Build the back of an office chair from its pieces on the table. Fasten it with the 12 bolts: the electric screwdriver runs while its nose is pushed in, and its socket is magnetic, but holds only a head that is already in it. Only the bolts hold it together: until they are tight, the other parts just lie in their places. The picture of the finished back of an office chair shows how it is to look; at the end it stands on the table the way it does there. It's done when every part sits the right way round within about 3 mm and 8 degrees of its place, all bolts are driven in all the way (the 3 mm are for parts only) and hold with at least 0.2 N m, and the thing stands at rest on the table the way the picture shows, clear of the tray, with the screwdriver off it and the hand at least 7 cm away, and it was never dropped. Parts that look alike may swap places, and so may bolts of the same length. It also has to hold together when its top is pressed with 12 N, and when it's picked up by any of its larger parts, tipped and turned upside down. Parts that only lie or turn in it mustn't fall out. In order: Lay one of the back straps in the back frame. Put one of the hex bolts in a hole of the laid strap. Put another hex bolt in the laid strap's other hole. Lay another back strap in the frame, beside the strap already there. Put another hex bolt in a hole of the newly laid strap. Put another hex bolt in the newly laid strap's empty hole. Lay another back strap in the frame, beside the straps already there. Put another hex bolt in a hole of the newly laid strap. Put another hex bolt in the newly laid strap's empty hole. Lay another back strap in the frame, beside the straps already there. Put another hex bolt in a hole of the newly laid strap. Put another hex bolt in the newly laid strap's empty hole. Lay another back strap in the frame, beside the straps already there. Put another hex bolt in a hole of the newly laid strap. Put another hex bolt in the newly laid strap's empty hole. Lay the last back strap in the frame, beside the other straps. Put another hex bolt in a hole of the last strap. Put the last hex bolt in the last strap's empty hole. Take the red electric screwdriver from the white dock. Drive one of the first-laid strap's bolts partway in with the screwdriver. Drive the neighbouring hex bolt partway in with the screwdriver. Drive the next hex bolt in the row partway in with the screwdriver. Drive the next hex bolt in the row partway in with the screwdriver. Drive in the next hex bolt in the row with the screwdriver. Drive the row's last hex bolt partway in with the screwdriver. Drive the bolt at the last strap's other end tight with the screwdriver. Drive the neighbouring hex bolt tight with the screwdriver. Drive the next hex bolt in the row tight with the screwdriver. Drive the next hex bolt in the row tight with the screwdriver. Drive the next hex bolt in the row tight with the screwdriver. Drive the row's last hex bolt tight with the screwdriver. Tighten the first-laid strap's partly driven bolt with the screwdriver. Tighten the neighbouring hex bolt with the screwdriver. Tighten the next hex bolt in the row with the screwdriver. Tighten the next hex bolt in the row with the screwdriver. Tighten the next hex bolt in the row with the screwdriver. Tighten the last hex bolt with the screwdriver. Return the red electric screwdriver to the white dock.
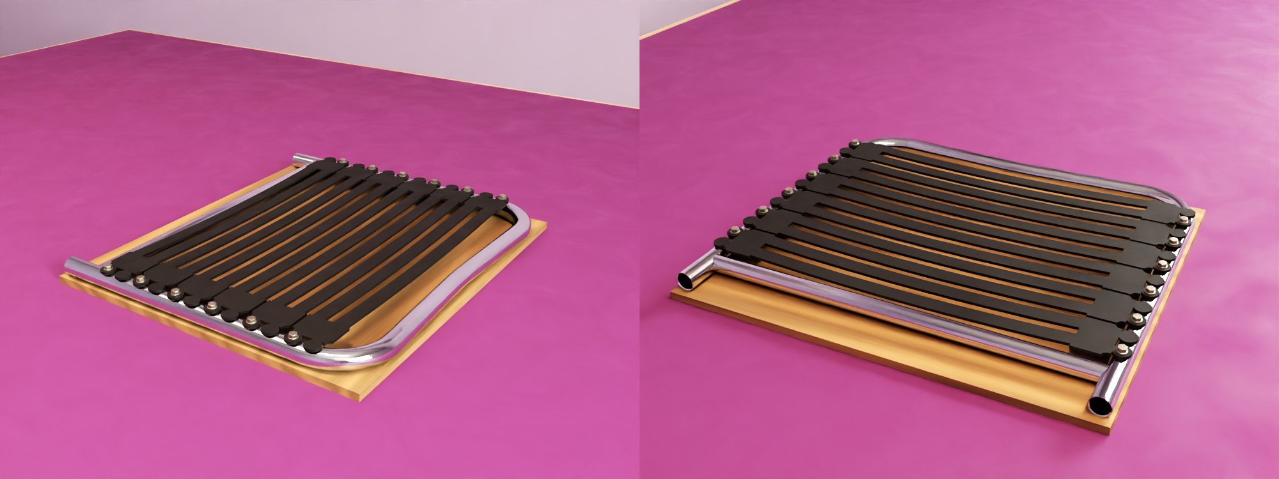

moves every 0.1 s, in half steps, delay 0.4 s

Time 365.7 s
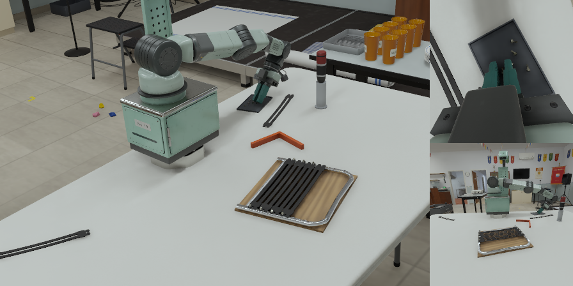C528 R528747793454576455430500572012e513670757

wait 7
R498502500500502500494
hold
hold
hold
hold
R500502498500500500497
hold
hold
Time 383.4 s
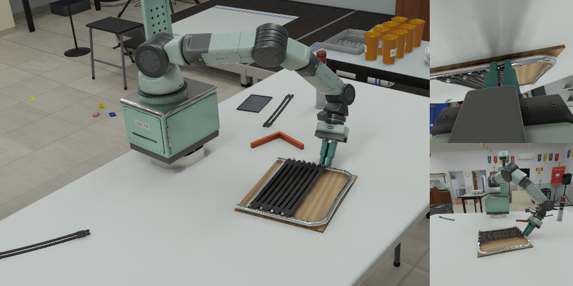C528 R571744657470581449586500450011e531643665

hold
hold
hold
hold
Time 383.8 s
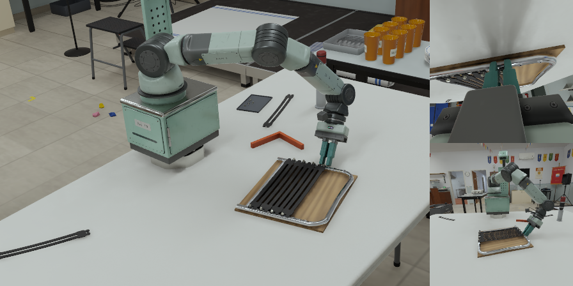C528 R571744657470581449586500450011e531643665

hold
hold
hold
hold
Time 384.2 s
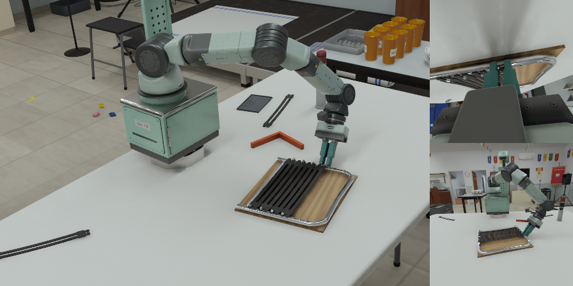C528 R571744657470581449586500450011e531643665

hold
hold
hold
hold
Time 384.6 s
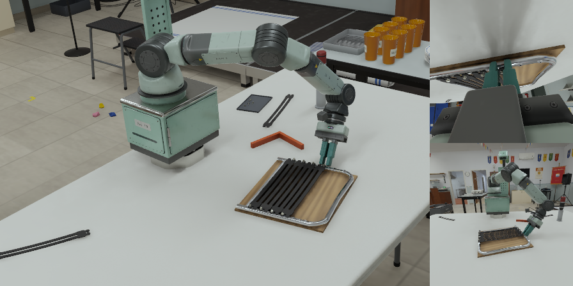C528 R571744657470581449586500450011e531643665

hold
hold
hold
hold
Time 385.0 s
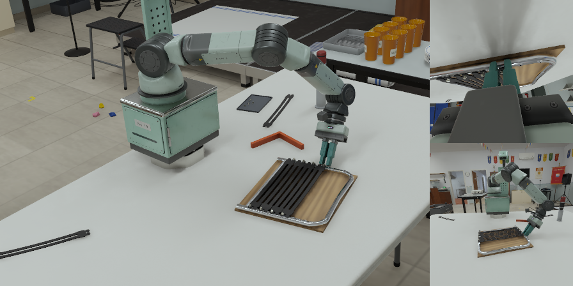C528 R571744657470581449586500450011e531643665

hold
hold
hold
hold
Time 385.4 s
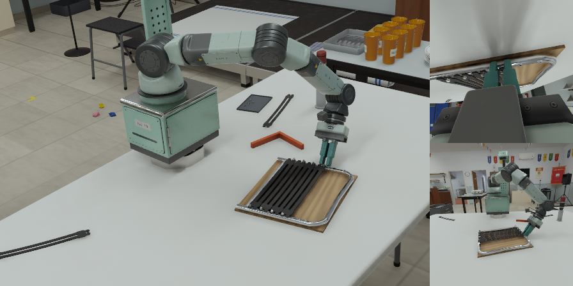C528 R571744657470581449586500450011e531643665

hold
hold
hold
hold
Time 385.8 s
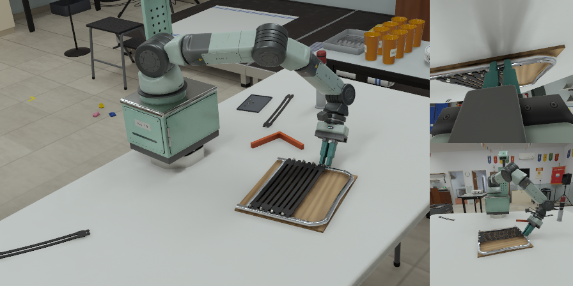C528 R571744657470581449586500450011e531643665

hold
hold
hold
hold
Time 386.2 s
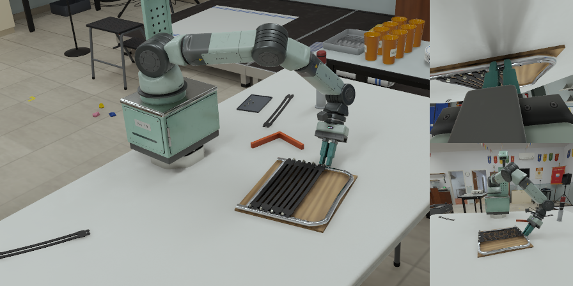C528 R571744657470581449586500450011e531643665

hold
hold
hold
hold
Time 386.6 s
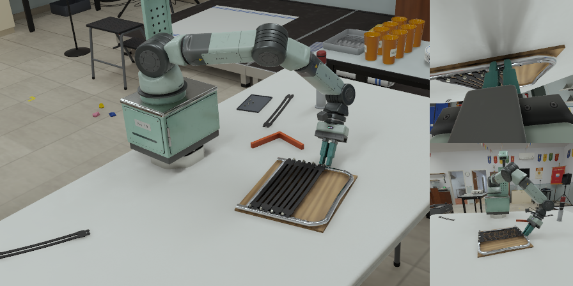C528 R571744657470581449586500450011e531643665

hold
hold
hold
hold
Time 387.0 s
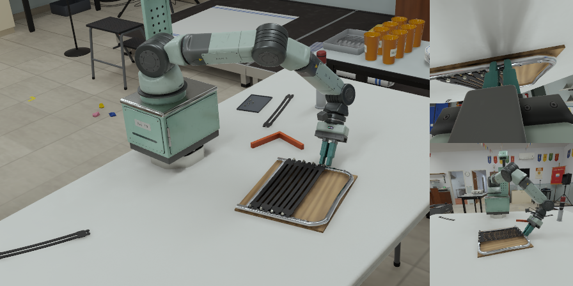C528 R571744657470581449586500450011e531643665

hold
hold
hold
hold
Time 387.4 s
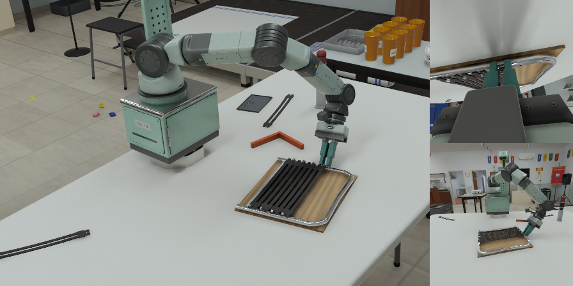C528 R571744657470581449586500450011e531643665

hold
hold
hold
hold
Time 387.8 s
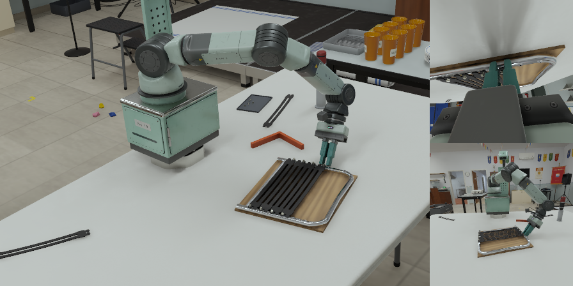C528 R571744657470581449586500450011e531643665

hold
hold
hold
hold
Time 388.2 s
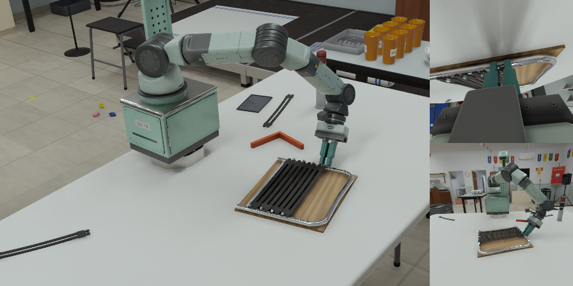C528 R571744657470581449586500450011e531643665

hold
hold
hold
hold
